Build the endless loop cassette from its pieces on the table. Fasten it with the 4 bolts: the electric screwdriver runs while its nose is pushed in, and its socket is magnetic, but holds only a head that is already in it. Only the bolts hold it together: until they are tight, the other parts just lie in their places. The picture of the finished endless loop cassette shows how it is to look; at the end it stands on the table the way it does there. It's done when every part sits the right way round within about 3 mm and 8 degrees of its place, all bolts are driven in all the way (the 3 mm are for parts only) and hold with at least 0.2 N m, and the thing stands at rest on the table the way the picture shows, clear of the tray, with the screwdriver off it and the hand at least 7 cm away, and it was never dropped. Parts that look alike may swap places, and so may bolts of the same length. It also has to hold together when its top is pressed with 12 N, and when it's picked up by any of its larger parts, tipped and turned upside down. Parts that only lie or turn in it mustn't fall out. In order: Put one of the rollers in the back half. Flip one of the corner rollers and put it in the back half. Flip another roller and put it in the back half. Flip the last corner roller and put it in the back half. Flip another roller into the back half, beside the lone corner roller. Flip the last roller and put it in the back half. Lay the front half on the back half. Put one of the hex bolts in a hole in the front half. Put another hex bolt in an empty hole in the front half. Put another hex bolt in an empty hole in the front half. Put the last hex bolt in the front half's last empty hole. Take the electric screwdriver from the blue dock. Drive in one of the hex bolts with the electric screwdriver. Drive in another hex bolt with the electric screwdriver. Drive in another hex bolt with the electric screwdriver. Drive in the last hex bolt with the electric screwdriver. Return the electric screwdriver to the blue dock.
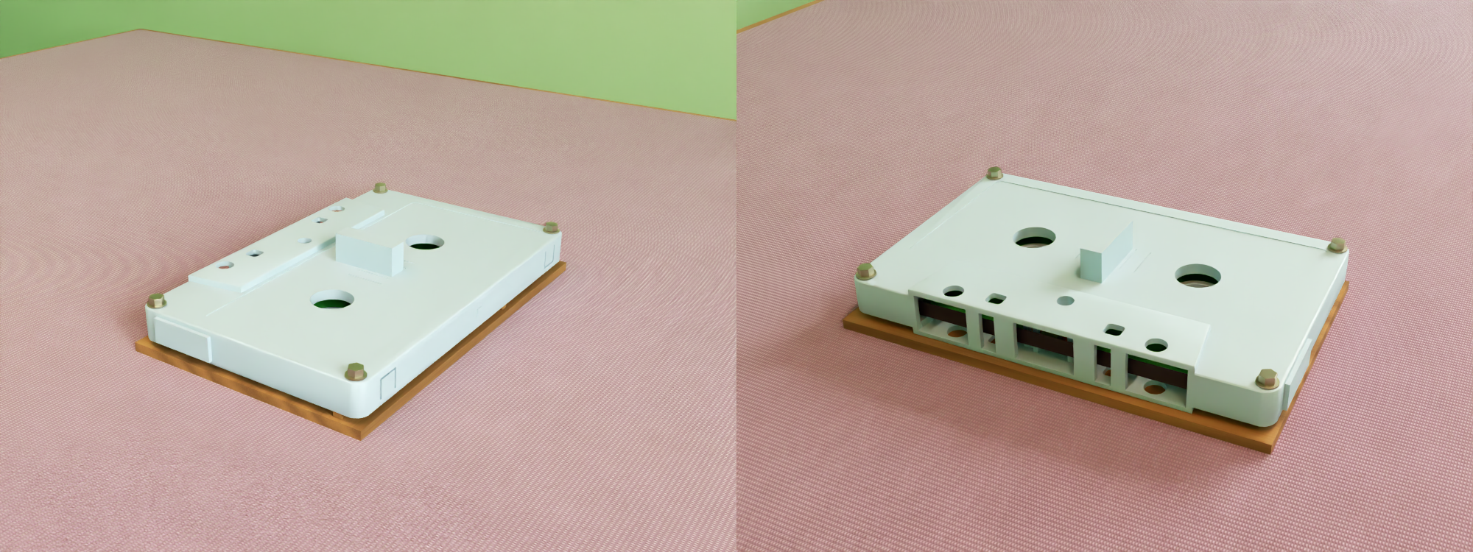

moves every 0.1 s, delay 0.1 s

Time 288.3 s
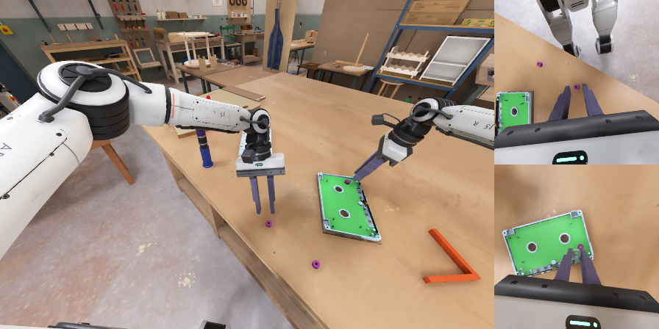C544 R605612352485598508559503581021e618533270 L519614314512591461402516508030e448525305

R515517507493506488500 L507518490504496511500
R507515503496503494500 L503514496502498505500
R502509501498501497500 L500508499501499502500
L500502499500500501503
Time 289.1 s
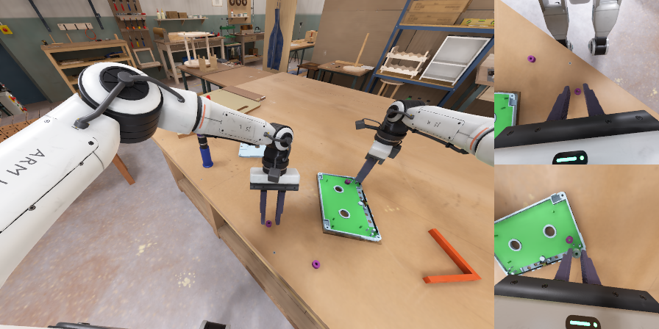C544 R611618355501600499566500575021e604537281 L522621310500594466400501502033e461525303

hold
L500500500500500500506
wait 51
R500501500
R499503500
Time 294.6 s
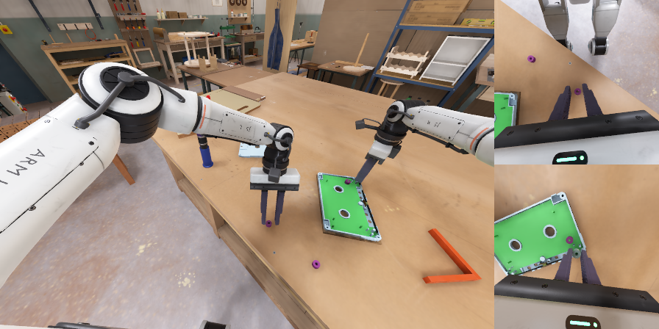C544 R611618355500600499566500576021e604537281 L522621310500594466400500502029e461525303

R498505500
R498506500
R499506500
R499505499
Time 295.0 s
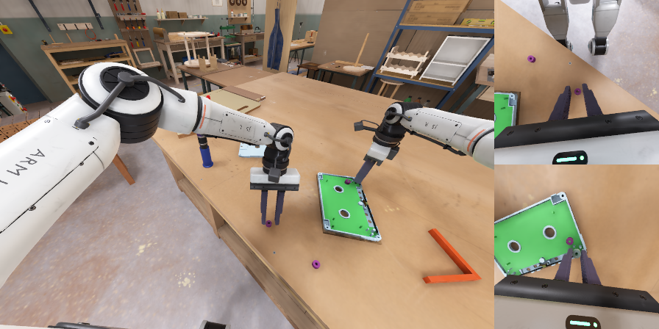C544 R610621355500600499566500576021e603539281 L522621310500594466400500502029e461525303

R499505500
R499505500
R500505500500500500515
R500503500500500500505
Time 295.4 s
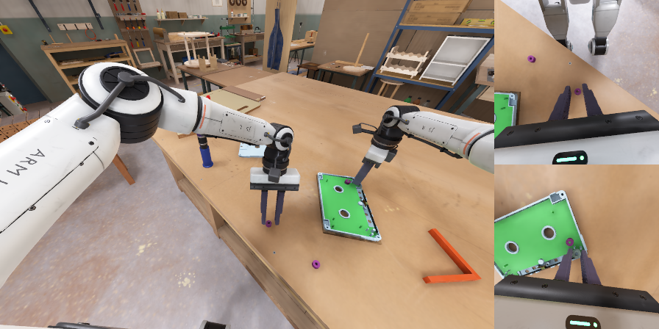C544 R610623355501600499566500575021e603539282 L522621310500594466400500502029e461525303

hold
hold
hold
R500498500
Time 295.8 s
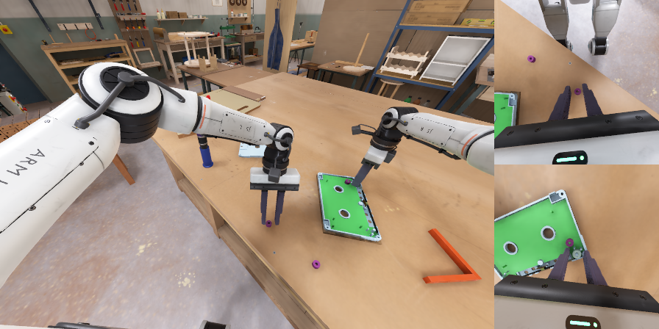C544 R610623355501600499566500576026e603540282 L522621310500594466400500502029e461525303

R501495500
R501494500
R500495500
R500497500
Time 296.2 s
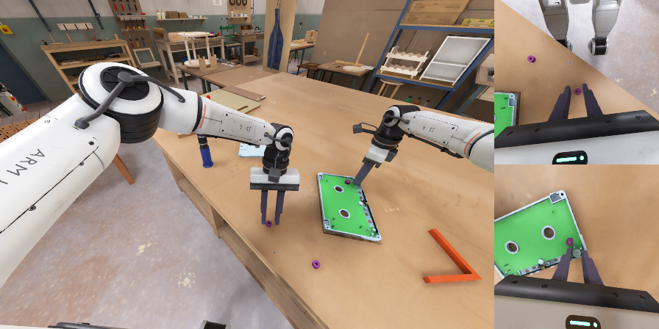C544 R610622355501600499566500575026e603539281 L522621310500594466400500502029e461525303

hold
hold
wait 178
L500501500
L500507502
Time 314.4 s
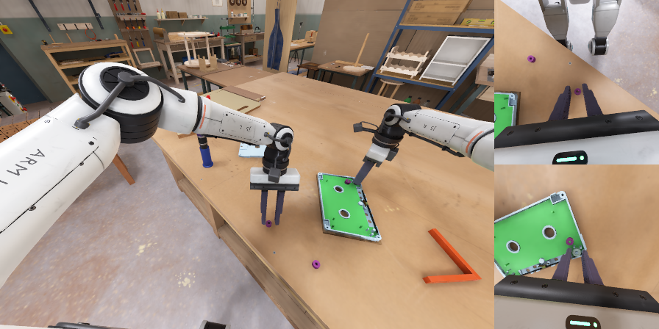C544 R610621355501600499566500575026e604539281 L522621310500594466400500502029e461525304

L500514503
L500515502
L500512500
L500507500
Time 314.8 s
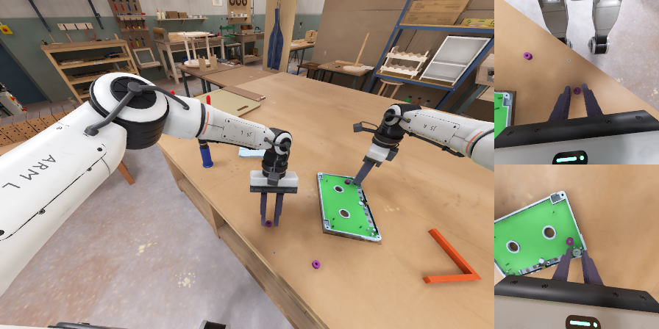C544 R610621355501600499566500575026e604539281 L522626311499594466400500502029e462529304

hold
hold
L500499500500500500484
hold
L500500500
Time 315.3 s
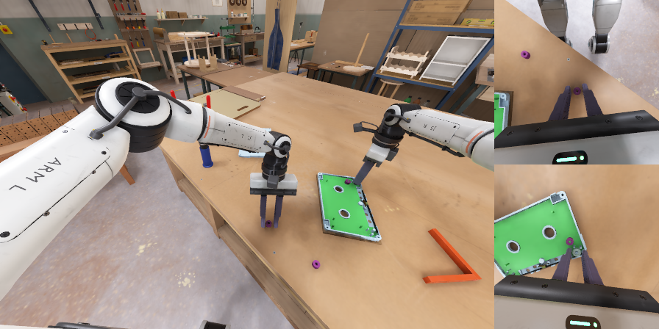C544 R610621355501600499566500575026e604539281 L522628311499594466400500502029e462530304

hold
L500499500
L500495500
L500491500
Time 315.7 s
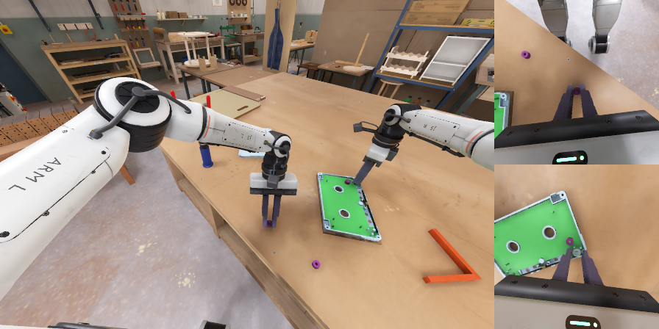C544 R610621355501600499566500575026e604539281 L522627311499594466400500502018e462529304

L500490500
L500491500
hold
hold
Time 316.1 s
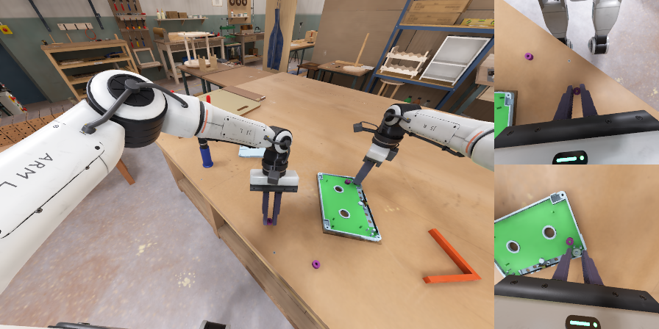C544 R610621355501600499566500575026e604539281 L522623311500594466400500502018e462527304

hold
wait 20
R500498500500500501500 L500498500
R498491499501499503500 L500491500500500498500
R494483496503498506500 L502484500500500494500e488487501
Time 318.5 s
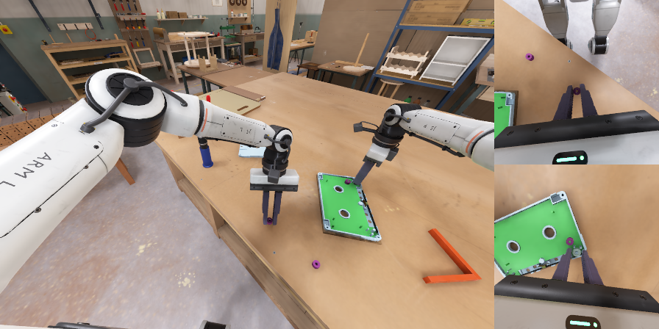C544 R610621355500600499566501576026e604539281 L522623311499594466400500502018e462527304

R484477488506496512500 L505478499499500487500
R473475480508494518504 L507475497498501481500
R467477475510493522500 L507478497498501479500
R464479473511493524500 L506484497498501481500
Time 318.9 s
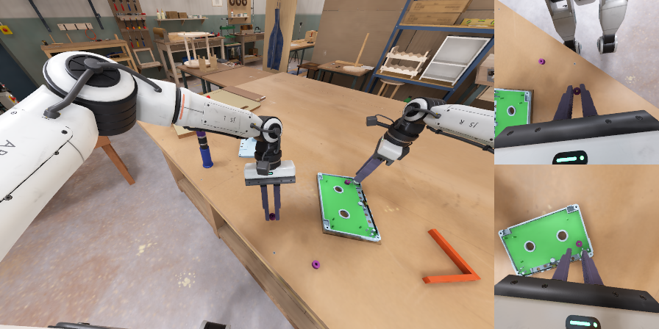C544 R604612350483598506560505579026e617533271 L524614311516592465402518503018e450522305

R464481472510492525500 L505490498498501486500
R464481472510492525505 L503493499499501489500
R465481472510492525500 L503494498499501489500
R465482471510492525497 L505493498498500488500
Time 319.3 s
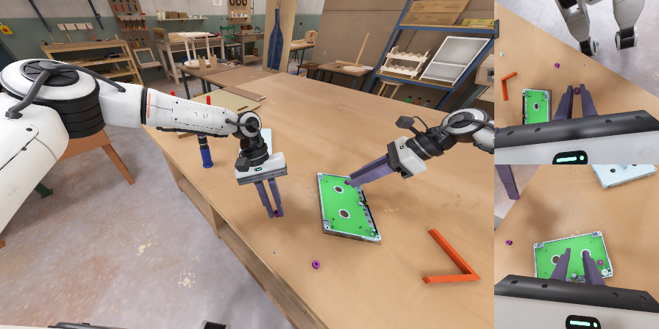C544 R588603337449584517548511587031e632536252 L526609310536586463409540504018e437525305

R465484470511492525500 L506490497497501483500
R466486470511492525500 L507487496498501477500
R467486469510492524500 L507485496498501474500
R468485469510492524500 L507484497497501475500
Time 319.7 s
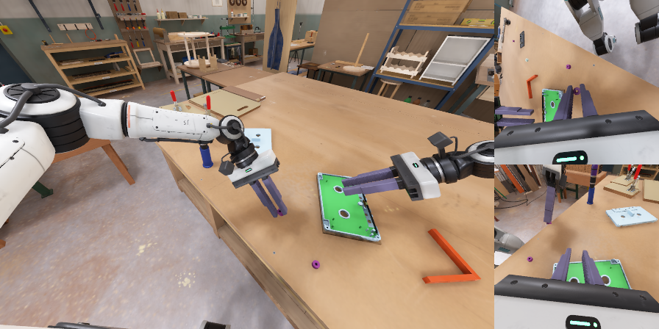C544 R572595323418553521531511594028e639544235 L529604308560570460425566504018e422537303

R469487469511492524500 L507485498497501476500
R469489470511492524500e500512493 L506486498498501477500
R467490472510493523500 L503489498499501482500
R467491477508494520504 L502493498499500487500
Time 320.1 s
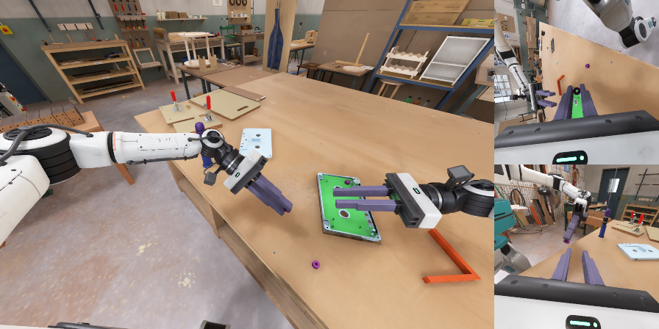C544 R560591311404523517519505598028e639548230 L531598307578547458450586503018e415548300

R473494487505496513500 L502494498499500490500
R481498496503497506500 L502493498499501490500
R490499499 L505490497498501486500
R497500500500500501504 L509487496498501480500
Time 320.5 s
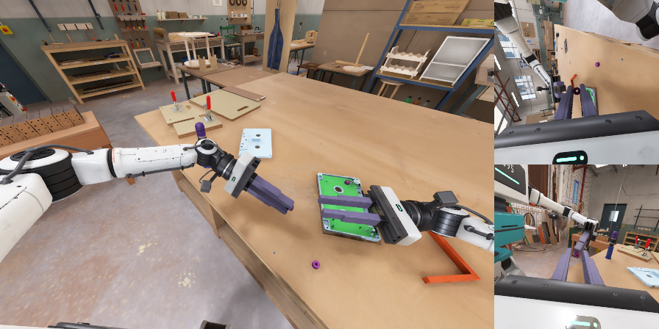C544 R548588304401501512512500599028e638554233 L532595307584532457466594502018e413556297

R500500500500500500497 L514486495498501478500
L518488495498501480500
L518493496499500487500
L515497497499500494500
